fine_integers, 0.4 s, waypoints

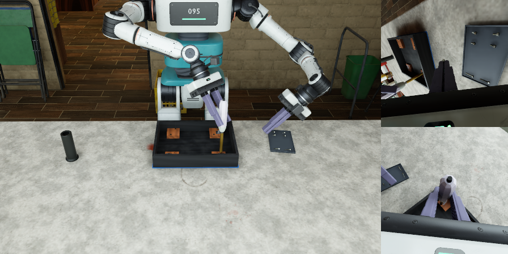R 579 96 167, 48 44 -76, 67 -74 0, 28. L 486 282 65, 6 -67 -74, 1 74 -67, 2. Base. Camera 1538 -31 781, -83 1 -56, 1 100 0
57940,9602,16682,-25520,-9800,-9442,2818,48616,28237,6533,-243,28737,-11027,188,0,0,0

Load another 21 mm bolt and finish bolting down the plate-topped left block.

57945,9610,15902,-25609,-9799,-9400,16,48186,27029,7037,-4224,28610,-13279,32,-2,-1,-3
